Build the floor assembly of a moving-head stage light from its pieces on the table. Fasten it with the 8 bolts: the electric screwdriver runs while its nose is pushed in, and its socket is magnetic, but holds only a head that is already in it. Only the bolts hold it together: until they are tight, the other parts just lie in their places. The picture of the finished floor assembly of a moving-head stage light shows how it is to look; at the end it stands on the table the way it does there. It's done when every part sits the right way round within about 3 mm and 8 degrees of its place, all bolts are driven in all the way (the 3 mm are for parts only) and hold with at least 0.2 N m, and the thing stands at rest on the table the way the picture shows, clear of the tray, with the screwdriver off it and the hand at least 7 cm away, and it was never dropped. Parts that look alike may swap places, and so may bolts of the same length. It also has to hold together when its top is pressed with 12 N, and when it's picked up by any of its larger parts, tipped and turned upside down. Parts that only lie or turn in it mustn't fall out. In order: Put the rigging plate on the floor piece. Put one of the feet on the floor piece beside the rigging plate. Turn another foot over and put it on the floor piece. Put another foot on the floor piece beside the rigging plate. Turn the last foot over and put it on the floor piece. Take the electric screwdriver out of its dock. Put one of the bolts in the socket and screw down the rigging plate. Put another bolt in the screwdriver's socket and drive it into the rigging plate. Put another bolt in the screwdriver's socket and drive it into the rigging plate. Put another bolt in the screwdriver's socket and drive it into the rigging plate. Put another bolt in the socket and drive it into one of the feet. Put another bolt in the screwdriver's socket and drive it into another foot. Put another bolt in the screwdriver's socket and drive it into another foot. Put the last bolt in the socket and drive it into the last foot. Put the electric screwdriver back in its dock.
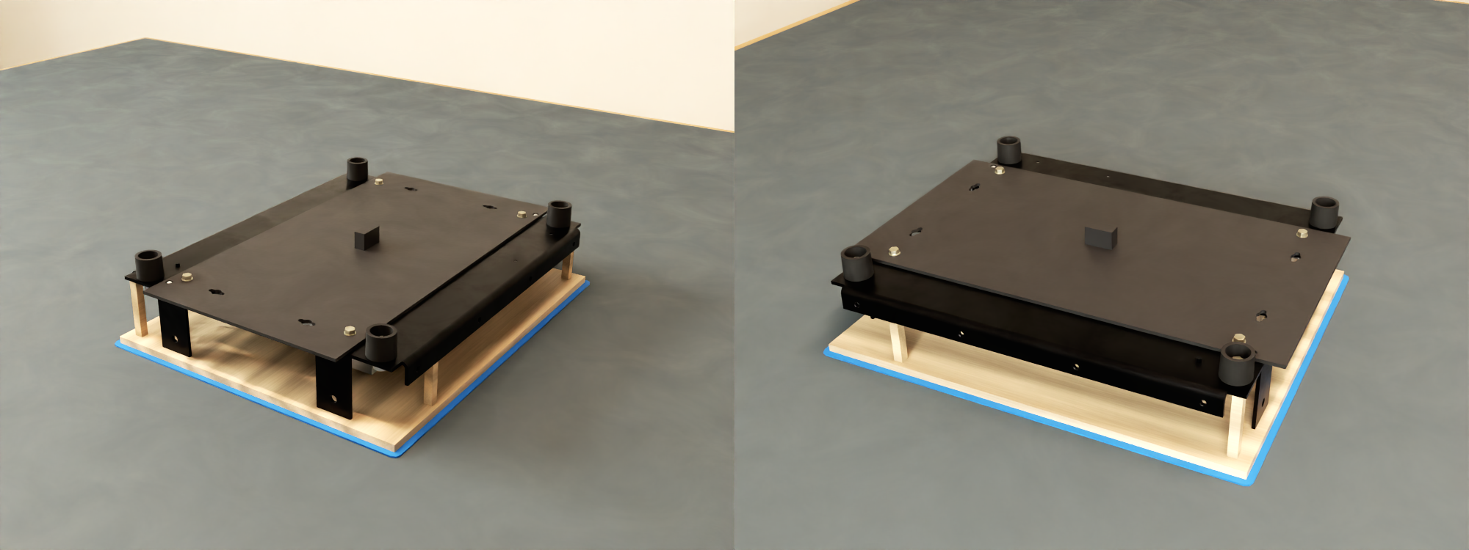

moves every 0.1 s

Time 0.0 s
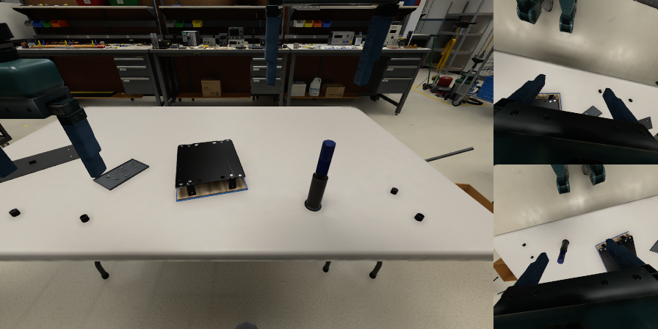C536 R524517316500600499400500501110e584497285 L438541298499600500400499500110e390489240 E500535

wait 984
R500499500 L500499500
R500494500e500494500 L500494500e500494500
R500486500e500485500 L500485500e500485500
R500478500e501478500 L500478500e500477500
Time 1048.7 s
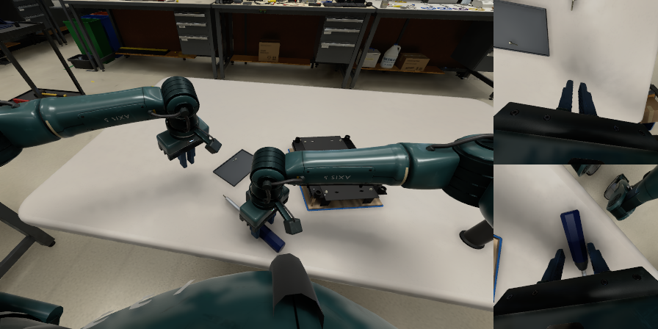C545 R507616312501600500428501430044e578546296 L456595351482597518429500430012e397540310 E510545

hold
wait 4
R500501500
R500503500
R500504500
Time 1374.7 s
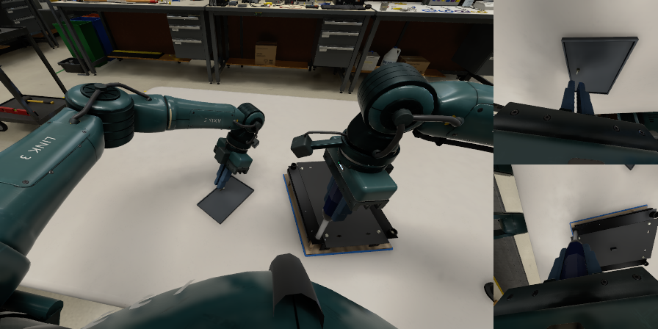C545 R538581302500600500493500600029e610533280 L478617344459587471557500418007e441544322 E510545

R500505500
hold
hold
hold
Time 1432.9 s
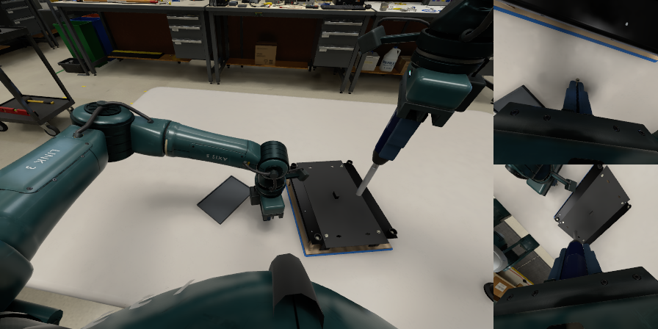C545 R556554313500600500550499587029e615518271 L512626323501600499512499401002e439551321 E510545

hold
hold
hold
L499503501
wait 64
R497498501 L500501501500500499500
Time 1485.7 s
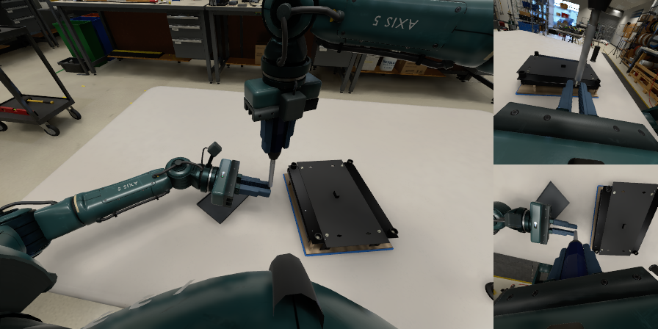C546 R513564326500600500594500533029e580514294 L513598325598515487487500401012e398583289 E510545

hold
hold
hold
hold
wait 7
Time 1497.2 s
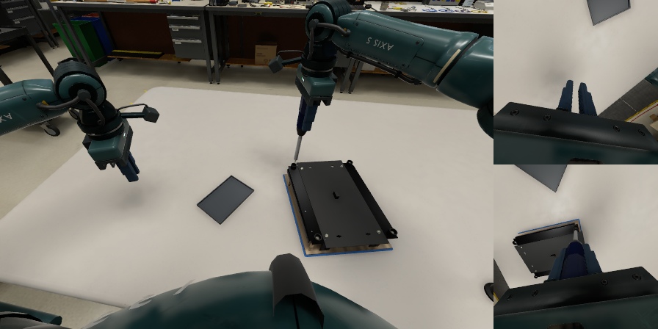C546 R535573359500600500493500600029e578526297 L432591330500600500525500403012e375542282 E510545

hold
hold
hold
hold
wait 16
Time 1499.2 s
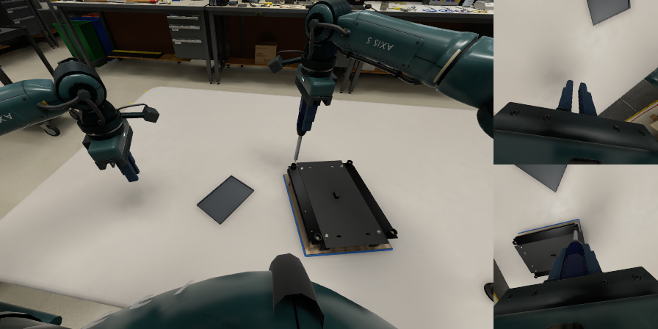C546 R535573359500600500493500600029e578526298 L432591330500600500525500403012e375542282 E510545

hold
hold
hold
hold
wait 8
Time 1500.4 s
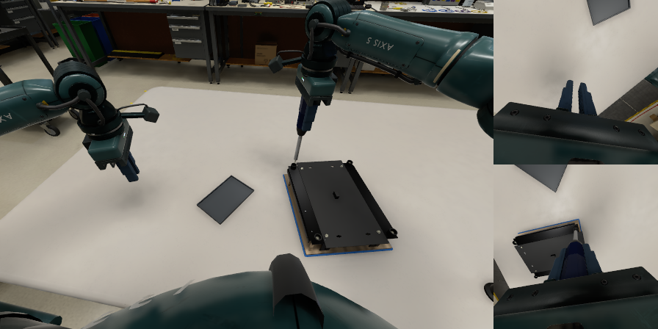C546 R535573359500600500493500600029e578526297 L432591330500600500525500403012e375542282 E510545

hold
hold
hold
hold
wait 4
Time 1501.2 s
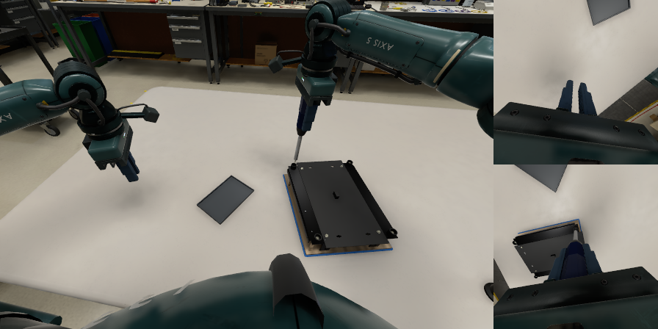C546 R535573359500600500493500600029e578526298 L432591330500600500525500403012e375542282 E510545

hold
hold
hold
hold
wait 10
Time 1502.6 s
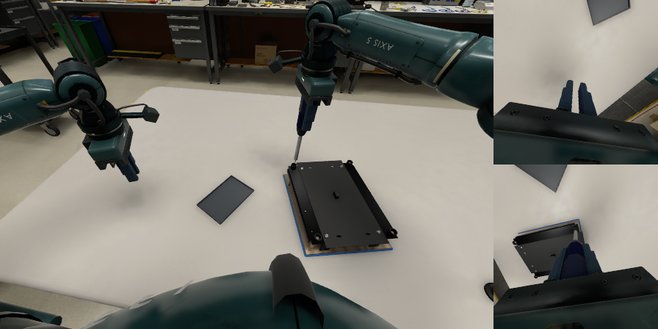C546 R535573359500600500493500600029e578526297 L432591330500600500525500403012e375542282 E510545

hold
hold
hold
hold
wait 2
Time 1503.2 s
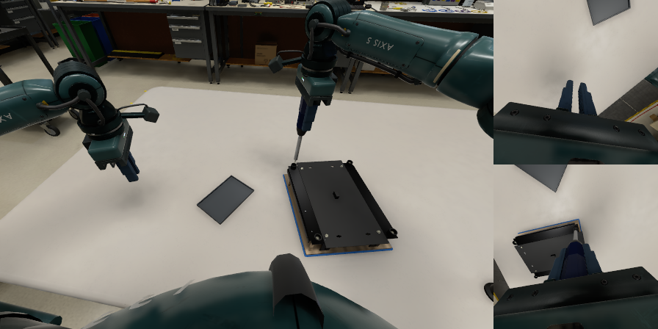C546 R535573359500600500493500600029e578526298 L432591330500600500525500403012e375542282 E510545

hold
hold
hold
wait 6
R500500500
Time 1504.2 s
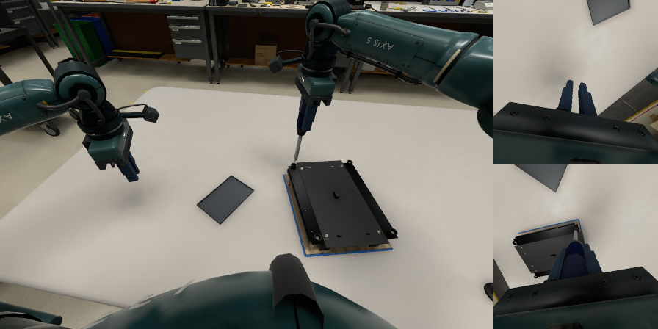C546 R535573359500600500493500600029e578526298 L432591330500600500525500403012e375542282 E510545

R500502500
R499503500
R499504500
R499504500
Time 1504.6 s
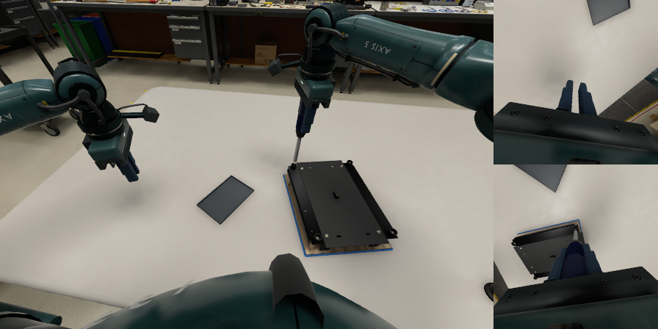C546 R534575359500600500493500600029e578527298 L432591330500600500525500403012e375542282 E510545

R500504501
R500503501
R499502500
R499502499
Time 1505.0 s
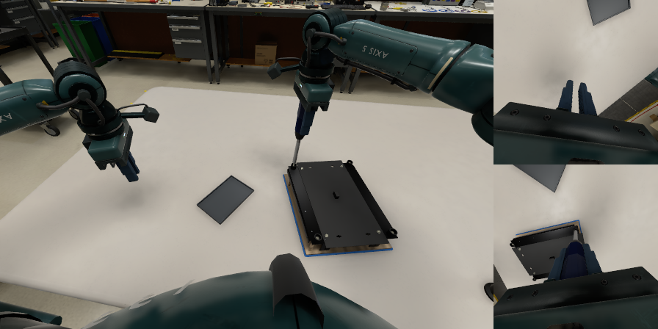C546 R534577359500600500493500600029e578528298 L432591330500600500525500403012e375542282 E510545

R500502500
R501502500
R500502500
R500502500
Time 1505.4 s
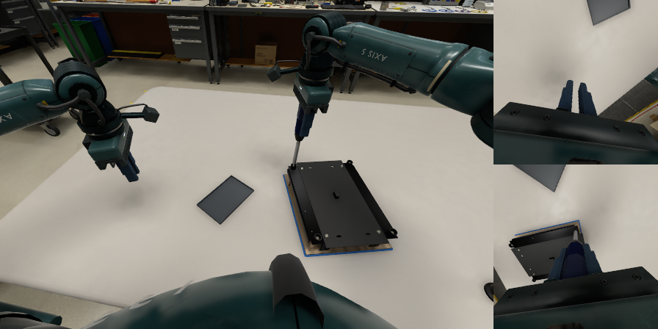C546 R534578359500600500493500600029e578528298 L432591330500600500525500403012e375542282 E510545

R500502500
R500501499
R500501499
R500502499
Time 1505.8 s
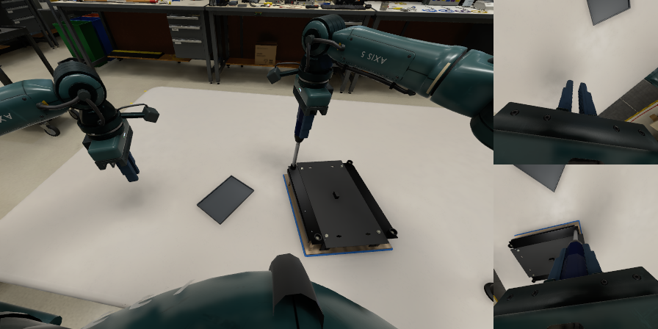C546 R534579359500600500493500600029e578529298 L432591330500600500525500403012e375542282 E510545

R500502499
R501501499
R500499500
hold
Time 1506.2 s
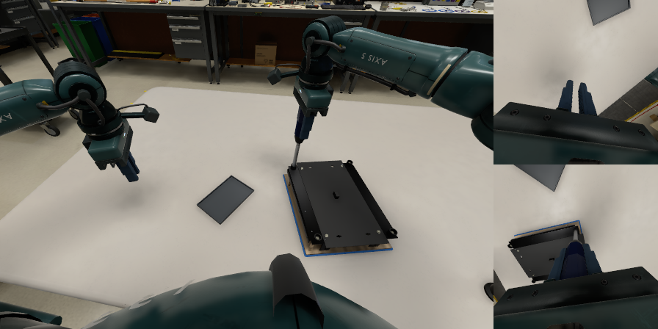C546 R534580359500600500493500600029e579529298 L432591330500600500525500403012e375542282 E510545

hold
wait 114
R500498500
R501498501
R501499502
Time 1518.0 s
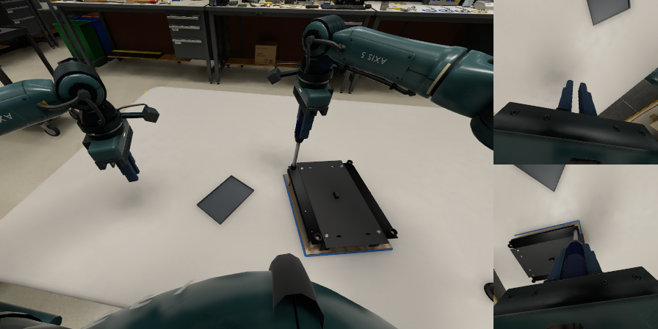C546 R534579359500600500493500600029e578529298 L432591330500600500525500403012e375542282 E510545

hold
R500500500
hold
R500500500
hold
R500499500
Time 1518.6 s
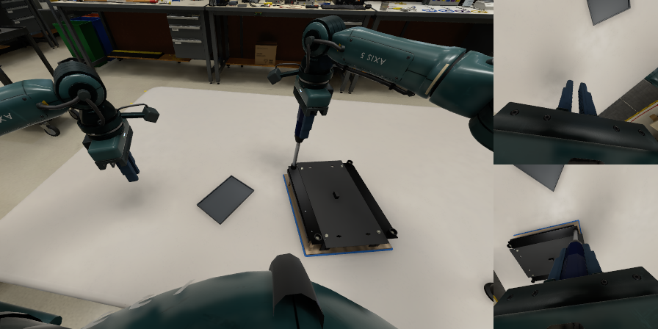C546 R535580360500600500493500600029e578529298 L432591330500600500525500403012e375542282 E510545

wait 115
R499499500
R499498500
R500498499
R500498498
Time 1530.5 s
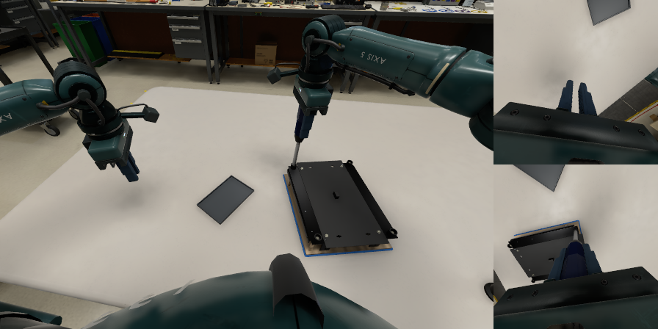C546 R534579359500600500493500600029e578529298 L432591330500600500525500403012e375542282 E510545

hold
hold
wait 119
R500500500
hold
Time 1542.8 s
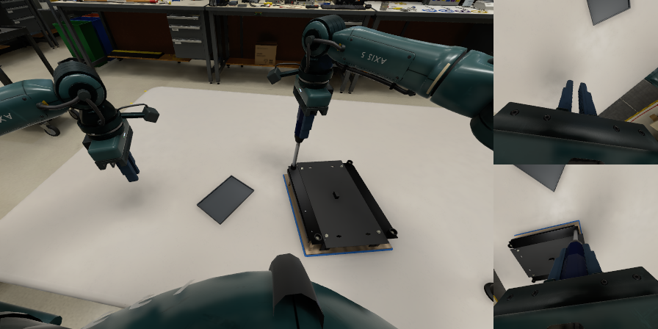C546 R534579359500600500493500600029e578529298 L432591330500600500525500403012e375542282 E510545

R500500500
R500500500
hold
R499500500
R499501499
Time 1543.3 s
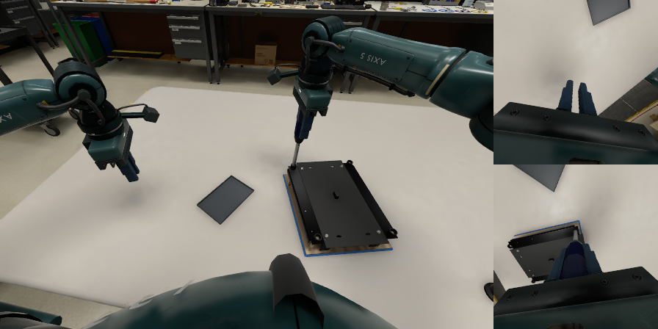C546 R534580359500600500493500600029e578529298 L432591330500600500525500403012e375542282 E510545

hold
R500499500
hold
hold
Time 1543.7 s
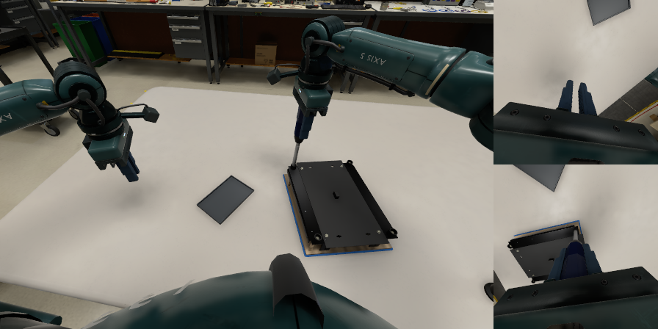C546 R534580359500600500493500600029e578529298 L432591330500600500525500403012e375542282 E510545

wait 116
R500500499
hold
R501501500
hold
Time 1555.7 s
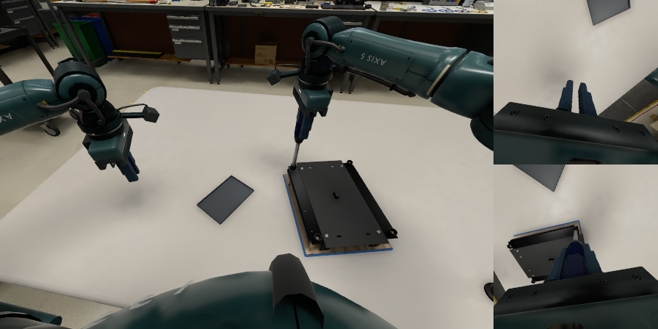C546 R534580359500600501493499600029e579529298 L432591330500600500525500403012e375542282 E510545

hold
R500500500
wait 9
R500499499e500504501
hold
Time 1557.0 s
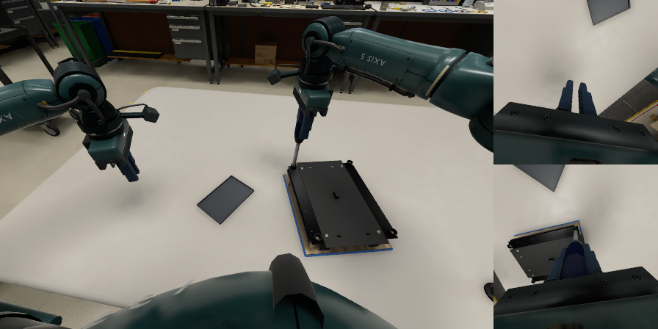C546 R534580359500600500493500600029e579530298 L432591330500600500525500403012e375542282 E510545

hold
hold
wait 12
R500500500499500500500
hold
